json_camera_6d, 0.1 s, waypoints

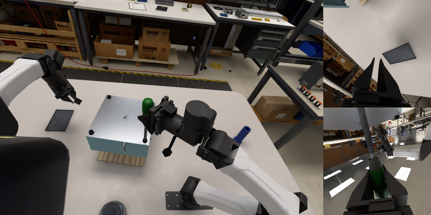R -59 29 531, -81 -43 41, -59 53 -61, 29. L -418 -32 764, -9 38 92, -74 60 -31, 14. Camera 1497, 12 -70 -71
{"right": {"position": [-0.059, 0.029, 0.531], "rotation": [-0.041, 0.732, 0.680, -0.590, 0.532, -0.608], "gripper": 0.029}, "left": {"position": [-0.418, -0.032, 0.764], "rotation": [0.671, 0.707, -0.223, -0.736, 0.599, -0.314], "gripper": 0.014}}

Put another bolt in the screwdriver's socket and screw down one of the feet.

{"right": {"position": [-0.059, 0.029, 0.531], "rotation": [-0.045, 0.726, 0.686, -0.591, 0.535, -0.604], "gripper": 0.019}, "left": {"position": [-0.474, -0.021, 0.798], "rotation": [0.704, 0.655, -0.276, -0.700, 0.572, -0.428], "gripper": 0.015}}
